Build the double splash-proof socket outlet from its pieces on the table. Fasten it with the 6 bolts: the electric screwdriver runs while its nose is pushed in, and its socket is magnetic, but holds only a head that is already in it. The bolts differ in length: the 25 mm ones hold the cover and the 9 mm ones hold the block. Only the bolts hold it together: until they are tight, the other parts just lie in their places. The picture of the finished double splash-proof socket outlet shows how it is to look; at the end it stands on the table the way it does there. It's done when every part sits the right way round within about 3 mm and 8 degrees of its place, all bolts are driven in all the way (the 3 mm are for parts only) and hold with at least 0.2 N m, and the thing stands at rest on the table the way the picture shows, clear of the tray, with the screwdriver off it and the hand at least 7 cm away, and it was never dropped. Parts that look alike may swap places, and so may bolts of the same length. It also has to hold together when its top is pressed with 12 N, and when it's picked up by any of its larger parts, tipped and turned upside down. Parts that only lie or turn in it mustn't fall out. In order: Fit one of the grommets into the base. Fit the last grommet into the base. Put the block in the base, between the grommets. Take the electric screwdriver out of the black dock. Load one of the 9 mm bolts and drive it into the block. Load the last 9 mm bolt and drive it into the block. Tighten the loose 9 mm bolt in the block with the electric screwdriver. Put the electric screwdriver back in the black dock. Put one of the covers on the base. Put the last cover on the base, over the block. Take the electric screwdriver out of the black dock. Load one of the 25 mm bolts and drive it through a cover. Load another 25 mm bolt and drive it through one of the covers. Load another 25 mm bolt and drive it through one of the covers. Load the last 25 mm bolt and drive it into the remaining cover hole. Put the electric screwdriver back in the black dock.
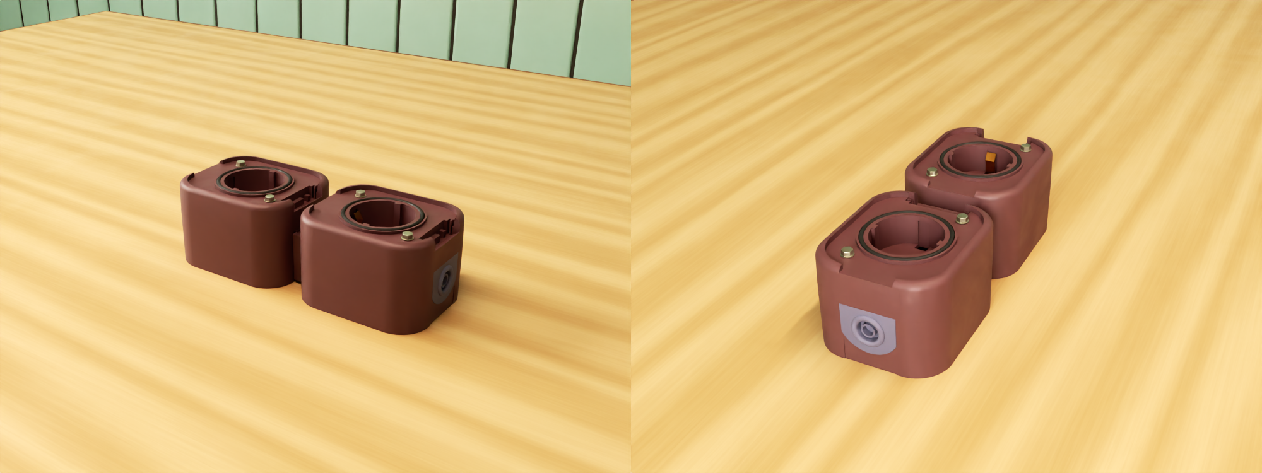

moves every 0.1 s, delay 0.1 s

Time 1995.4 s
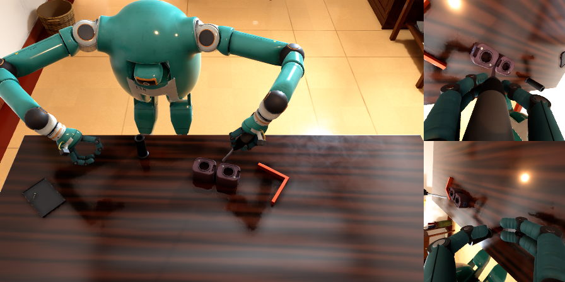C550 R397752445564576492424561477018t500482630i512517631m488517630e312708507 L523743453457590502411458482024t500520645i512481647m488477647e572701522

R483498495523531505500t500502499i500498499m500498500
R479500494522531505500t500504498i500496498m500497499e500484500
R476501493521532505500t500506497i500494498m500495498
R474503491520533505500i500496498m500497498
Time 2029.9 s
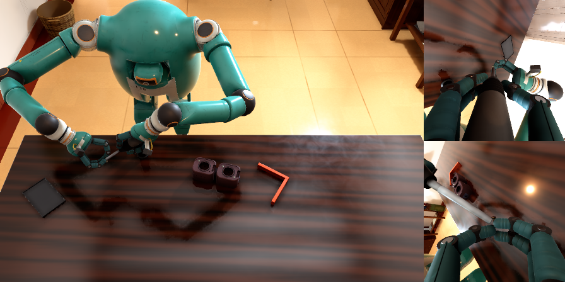C550 R405757446569573493438553443000t500493629i512507631m488506631e315716505 L427732441430571504430433478023t500519645i512481647m488477647e525716478

L499501500504496499500
hold
L498501501
hold
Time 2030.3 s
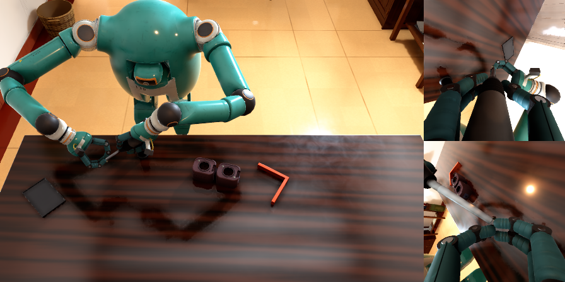C550 R406757446569572493438553443000t500493629i512507631m488506631e315716505 L427732441431572504430435471023t500519645i512481647m488477647e525716478

hold
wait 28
Rm500497499 L498501501502498500500
L498501501504496500500
L498501500505495500500
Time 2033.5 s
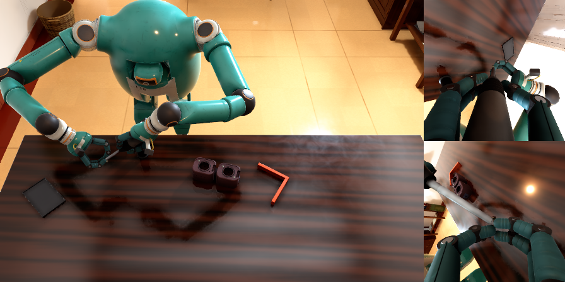C550 R406757446569572493438553443000t500493629i512507631m488506631e315716505 L427732441431572504431435468023t500519645i512481647m488477647e525715478

L498501500505495500500
L498501501502499500500
R503498500 L498501501497504501500
L498501501493507501500
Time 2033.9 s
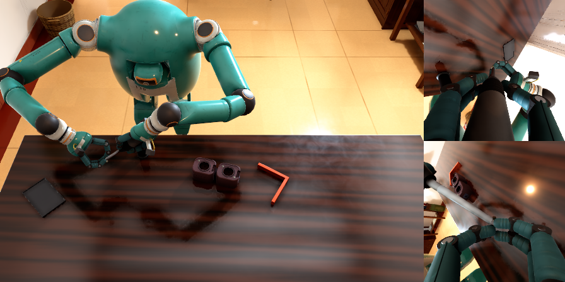C550 R406757446569572493438553443000t500493629i512507631m488506631e315716505 L427732441431572505432437463023t500519645i512481647m488477647e525715478

R502498500 L498501501491509501500
Ri500493495m500497498 L499500501491508500500
R500498500 L500501501493506500500
R500498500 L500501500499501500500
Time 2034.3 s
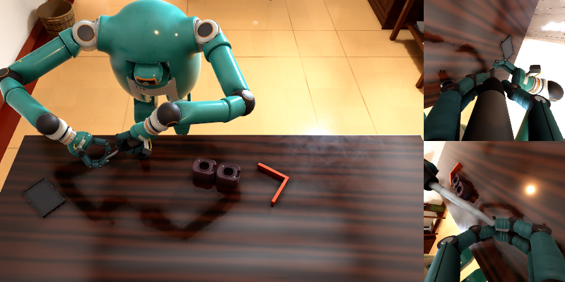C550 R406757446569572493438554443000t500493630i512507631m488506631e315716505 L427732441430572504429432480024t500519645i512481647m488477647e525716478

R500498500 L500501500504496500500
R499498500 L500500500508493499500
L500500500509492498500
R500499500 L499501500505494499500
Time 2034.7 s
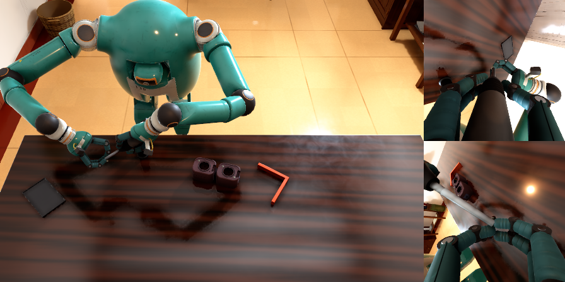C550 R406756446569572493438554443000t500493630i512507631m488506631e315716505 L427732441430571505431434470024t500519645i512481647m488477647e525716478

hold
R501499500 L500500500498501499500
L499499500496504499500
R501499500
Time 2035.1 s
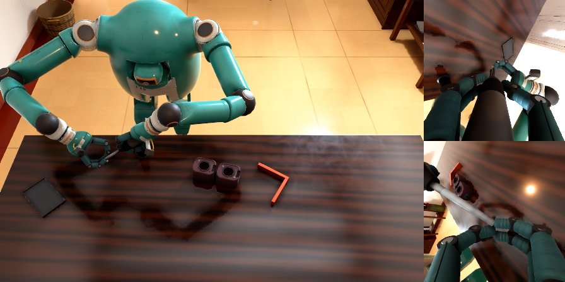C550 R406756446569572493438554443000t500493629i512507631m488505631e315716505 L427732441430571504431435469024t500519645i512481647m488477647e526716478

Ri500493496 L499500500
Rm500499500
Li500515495
hold
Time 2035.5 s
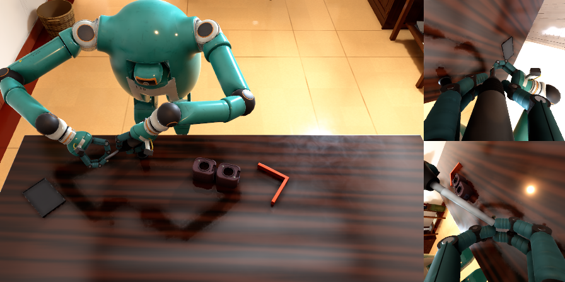C550 R406757446569572493438554443000t500493629i512507631m488504630e315716505 L427732441430572504431434471023t500519645i512481647m488477647e525716478

hold
Ri500493495
hold
hold
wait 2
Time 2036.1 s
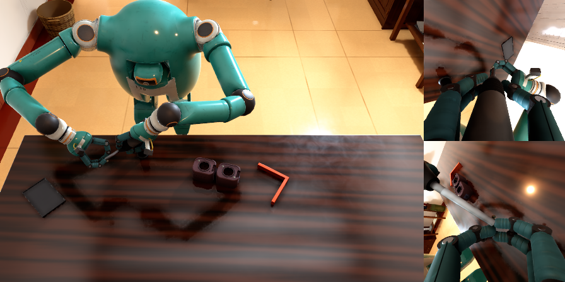C550 R406757446569572493438554443000t500494629i512507631m488504630e315716505 L427732441430572504431434471024t500519645i512481647m488477647e525716478

Rt500503497
hold
hold
Rm500500501
hold
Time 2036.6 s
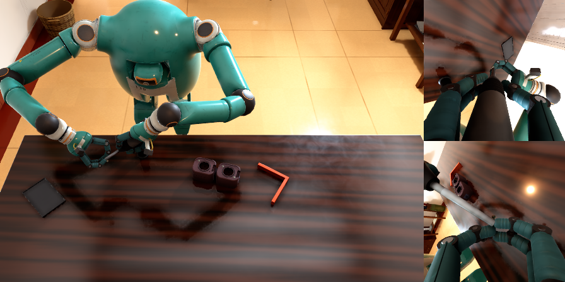C550 R406757446569572493438554443000t500493629i512507630m488504630e315716505 L427732441430572504431434471024t500519645i512481647m488477647e525716478

hold
hold
hold
hold
hold
hold
hold
Ri500492495
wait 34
R500500500
R499501501
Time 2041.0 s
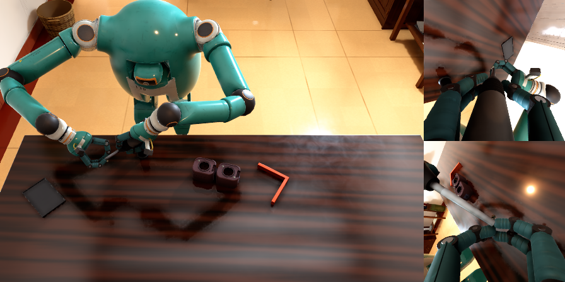C550 R406757446569572493438554443000t500493629i512507630m488505631e315716505 L427732441430572504431434471024t500519645i512481647m488477647e525716478

R498502501
R496504501
R493507501
R490509501t500501500i500495497m500498498
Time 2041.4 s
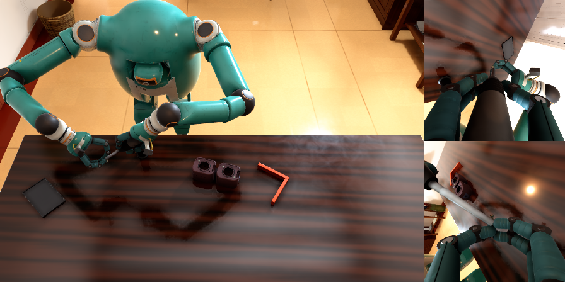C550 R405757446569572493438554443000t500494628i512505630m488505631e314716506 L427732441430572504431434471024t500519645i512481647m488477647e525716478

R489509500t500501500i500499500
R489510501i500498500m500497498
R490510502i500499500m500498499
R491509501
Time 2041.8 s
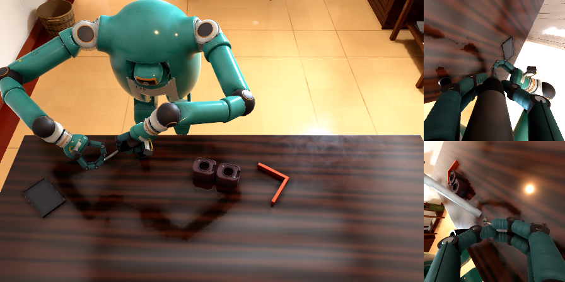C550 R401761447569572493438553443000t500494628i512504629m488504630e313717508 L426732441430572504431434471024t500519645i512481647m488477647e525716478

R494506500
R497503500
hold
hold
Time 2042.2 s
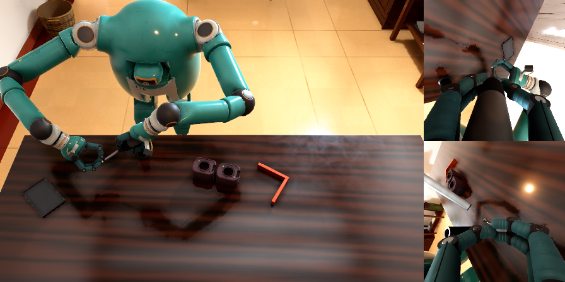C550 R398764447569572493438553443000t500494628i512504629m488504630e312718510 L426732441430572504430434471024t500519645i512481647m488477647e525716478

hold
hold
hold
hold
hold
hold
hold
hold
hold
hold
hold
hold
hold
hold
hold
hold
hold
hold
hold
hold
hold
hold
hold
hold
hold
hold
hold
hold
hold
hold
hold
hold
hold
hold
hold
hold
hold
hold
hold
hold
hold
hold
hold
hold
hold
hold
hold
hold
hold
hold
hold
hold
hold
hold
hold
hold
hold
hold
hold
hold
hold
hold
hold
hold
hold
hold
hold
hold
hold
hold
hold
hold
hold
hold
hold
hold
hold
hold
hold
hold
hold
hold
hold
hold
hold
hold
hold
hold
hold
hold
hold
hold
hold
hold
hold
hold
hold
Lt500482492
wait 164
R500499500501500500500
R502497499502499500500
R504495498503498500500
R505493497504497499500
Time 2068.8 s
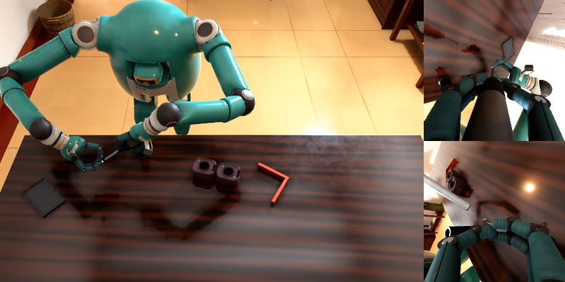C550 R398764447569572494438554443000t500494628i512504629m488504630e312718509 L426732441430572504430434471024t500519645i512481647m488477647e525716478

R505493498504497499500
R504494499503498500500
R503496500502499500500
R501498500
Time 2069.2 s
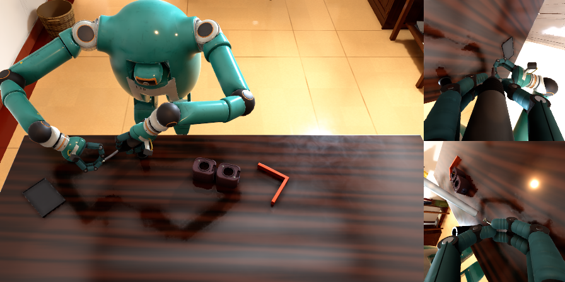C550 R400761446569572501441558444000t500494628i512504629m488504630e315718505 L427732441430572504430434471024t500519645i512481647m488477647e525716478

hold
R500499500
hold
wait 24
R500499500501499500500
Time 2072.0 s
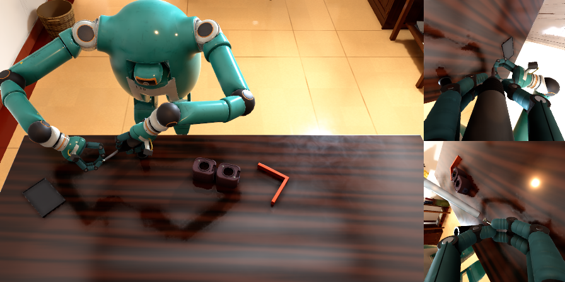C550 R401760446570572502441558444000t500494628i512504629m488504630e315718505 L426732441430572504430434471024t500519645i512481647m488477647e525716478

R500499499501499499500
R502499499
R503498499
R503497500
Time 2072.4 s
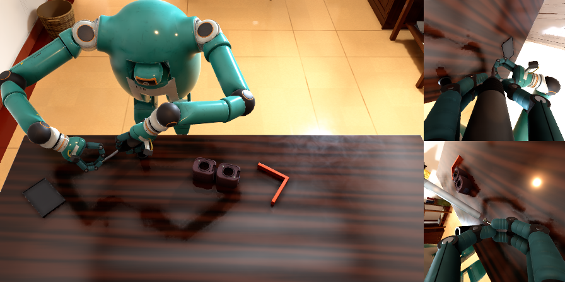C550 R401760446570571503442559444000t500494628i512504629m488504630e316719504 L426732441430572504430434471024t500519645i512481647m488477647e525716478

R502498500
R502498500
hold
R501499500 L501499500503497500500
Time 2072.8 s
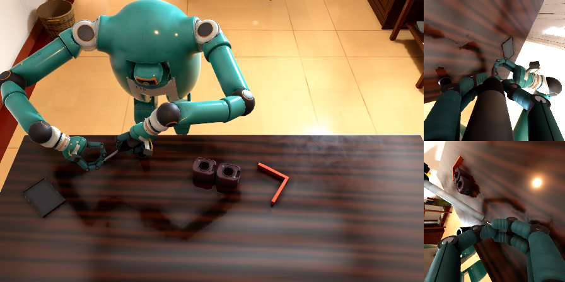C550 R402759445570571503442559444000t500494628i512504629m488504630e316718504 L426732441430572504430434471024t500519645i512481647m488477647e525716478

R501499500 L501499500507493500500
R501499500 L500499501503497500500
R501499500 L500500501495505500500
L500499500491509500500
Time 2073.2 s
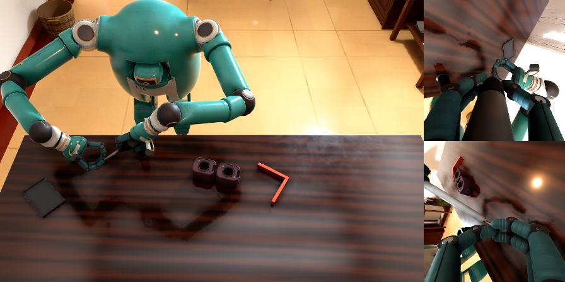C550 R403759445570571503442559444000t500494628i512504629m488504630e317718503 L427732441430571504432435466024t500519645i512481647m488477647e525716478

R500499500t500502499i500498500 L500499500491509501500
Ri500498499m500498499 L500499500497503500500
R501499500t500503498i500497499m500497498 L501499500505496499500
Rt500504498 L501499500506495499500
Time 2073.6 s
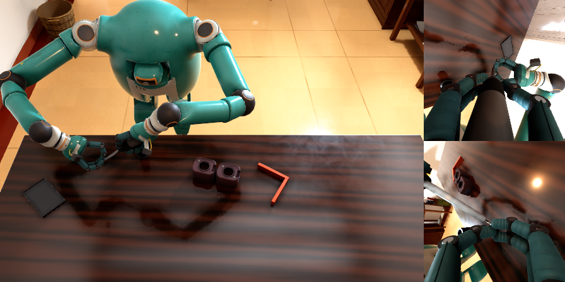C550 R403758445570571503442559444000t500494628i512504630m488503630e317718503 L427732441430572504430433476024t500519645i512481647m488477647e525716478

hold
R500500500
hold
L500499501500500500500
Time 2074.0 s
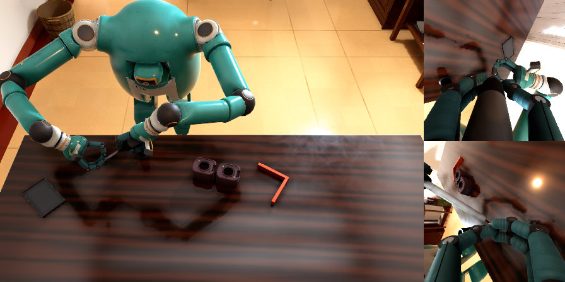C550 R403758445570571503442559444000t500495629i512504630m488503630e317718503 L427732441430572504430434471024t500519645i512481647m488477647e525716478

hold
L500500500
hold
hold
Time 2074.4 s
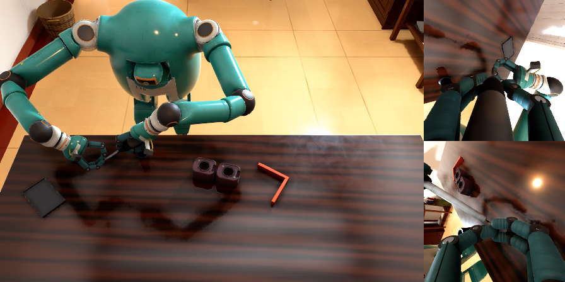C550 R403758445570571503442559444000t500495629i512504630m488503630e317718503 L427732441430572504431434471024t500519645i512481647m488477647e525716478

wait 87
Li500516494
hold
hold
hold
hold
hold
hold
R500501500t500502499i500498499m500499499
Rt500495500i500505500m500505500
Rt500489501i500512501m500512501
Rt500486502i500513500m500513500
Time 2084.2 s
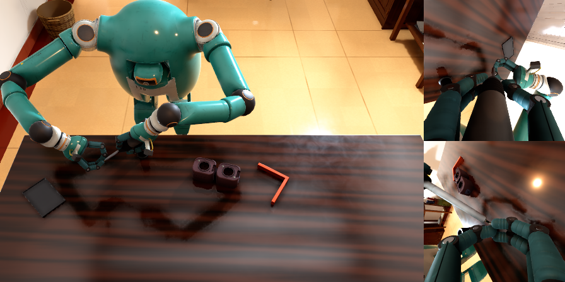C550 R403759445570571503442559444000t500494628i512504630m488504630e317718503 L427732441430572504431434471024t500519645i512481647m488477647e525716478

Rt500490501i500511501m500511501
hold
hold
Ri500501500
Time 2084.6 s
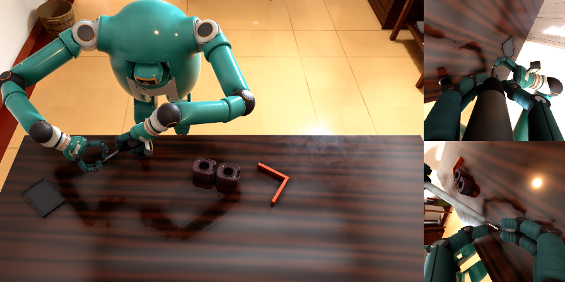C550 R403759445570571503442559444019t500481630i512517631m488517631e317718503 L427732441430572505430434471024t500519645i512481647m488477647e525716478

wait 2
R498498500
R495494500
R492491493
R491491480
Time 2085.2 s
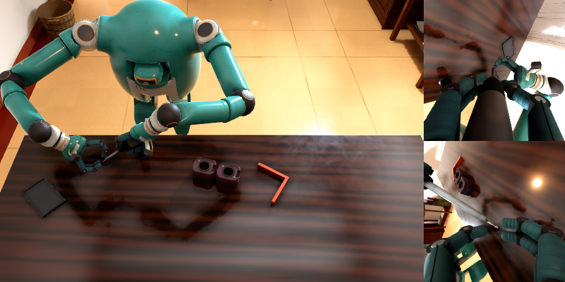C550 R402757445570571503442559444020t500481630i512518631m488518631e316718504 L427732441430572505430434471024t500519645i512481647m488477647e525716478

R493493473 L504499500500500499500
R497497472 L511498501499500496500
R499499479 L523497502498501492500
R500500491 L536498503498501488500
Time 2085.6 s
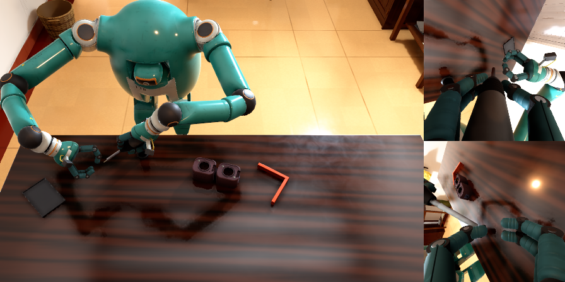C550 R399755435570571503442560444020t500481630i512518631m488518631e321717498 L429732441432573504429436471024t500519645i512481647m488477647e526715478

L544498505498501486500
L548498505498501485500
L548498505498502485500
R500500500 L549499505498502485500
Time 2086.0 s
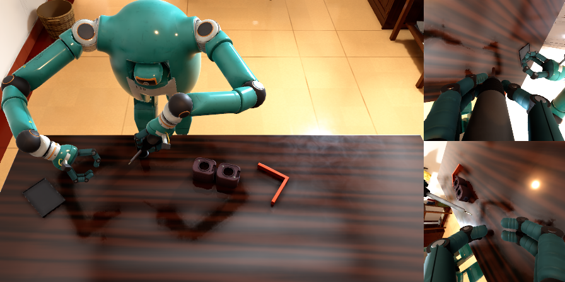C550 R399755433570571503442559444020t500481630i512518631m488518631e323717497 L447732443448585502417450474024t500519645i512481647m488477647e535708481

L549499505498502485500
L550500505498502485500
L549501505498502484500
L549502504498502483500
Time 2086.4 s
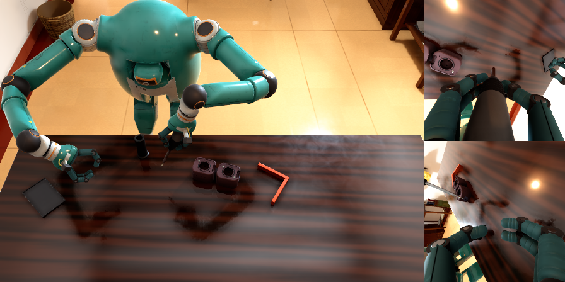C550 R399755433570571503442559444020t500481630i512518631m488518631e323717497 L469732445468595500408469478024t500519645i512481647m488477647e544701487

L547504504499503482500
L545508505499503482500
L536511505499502485500
L522512503499500492500
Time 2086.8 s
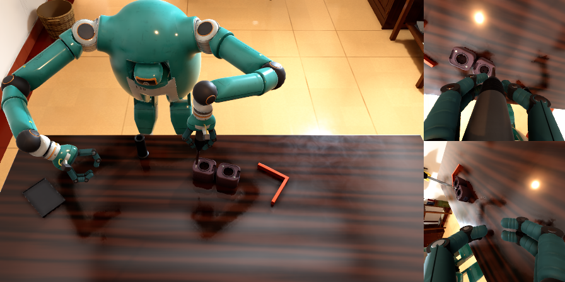C550 R399755433570571503442559444020t500481630i512518631m488518631e323717497 L491735446493600498402493483024t500519645i512481647m488477647e551697492

L509510501500500497500
L502504500
L500500500
hold
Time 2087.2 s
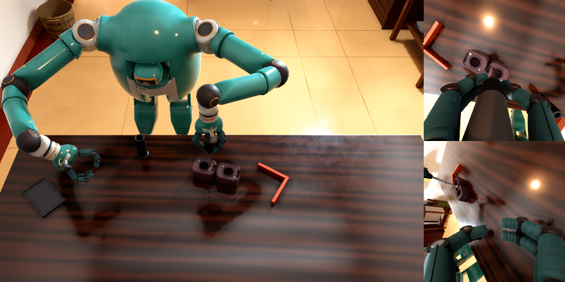C550 R399755433570571503442559444020t500481630i512518631m488518631e323717497 L497739447501600498401500483024t500519645i512481647m488477647e553698494

hold
hold
hold
hold
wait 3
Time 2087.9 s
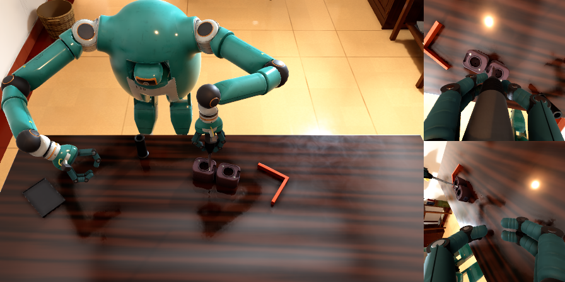C550 R399755433570571503442559444020t500481630i512518631m488518631e323717497 L497739447501600498401500483024t500519645i512481647m488477647e553698494

hold
hold
hold
hold
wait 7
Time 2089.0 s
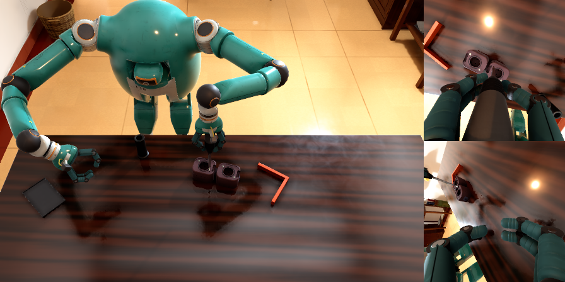C550 R399755433570571503442559444020t500481630i512518631m488518631e323717497 L497739447501600498401500483024t500519645i512481647m488477647e553698494

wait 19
Li500515494
hold
hold
hold
hold
hold
hold
hold
hold
hold
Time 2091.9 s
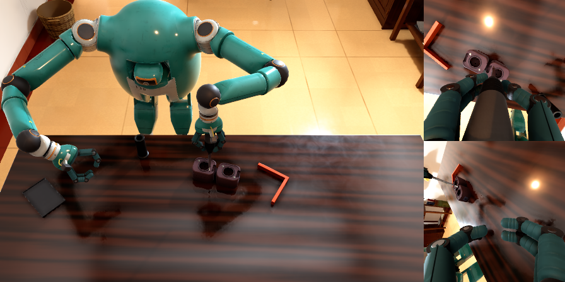C550 R399755433570571503442559444020t500481630i512518631m488518631e323717497 L497739447501600498401500483023t500519645i512481647m488477647e553698494

hold
hold
hold
hold
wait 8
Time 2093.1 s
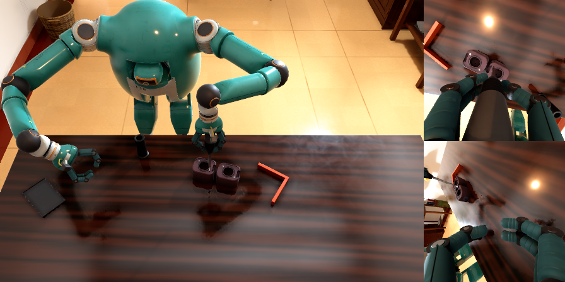C550 R399755433570571503442559444020t500481630i512518631m488518631e323717497 L497739447501600498401500483023t500519645i512481647m488477647e553698494

hold
hold
hold
hold
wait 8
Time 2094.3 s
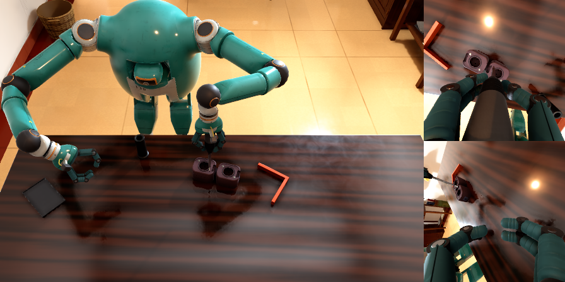C550 R399755433570571503442559444020t500481630i512518631m488518631e323717497 L497739447501600498401500483023t500519645i512481647m488477647e553698494

hold
hold
hold
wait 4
Li500515495
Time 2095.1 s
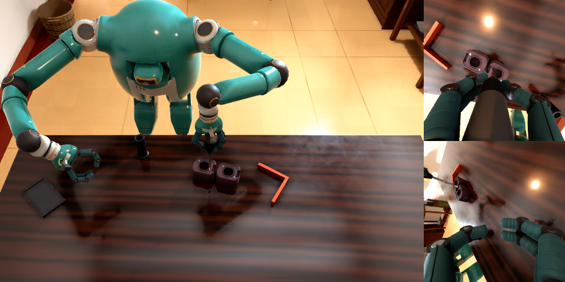C550 R399755433570571503442559444020t500481630i512518631m488518631e323717497 L497739447501600498401500483023t500519645i512481647m488477647e553698494

hold
hold
hold
hold
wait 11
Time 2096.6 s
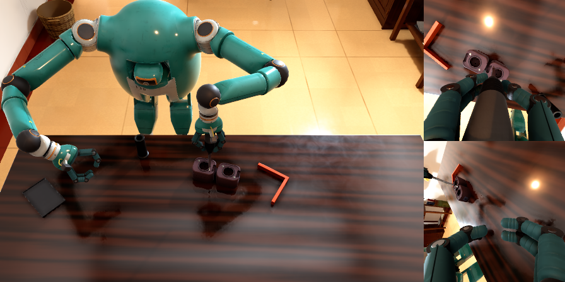C550 R399755433570571503442559444020t500481630i512518631m488518631e323717497 L497739447501600498401500483024t500519645i512481647m488477647e553698494

hold
hold
hold
hold
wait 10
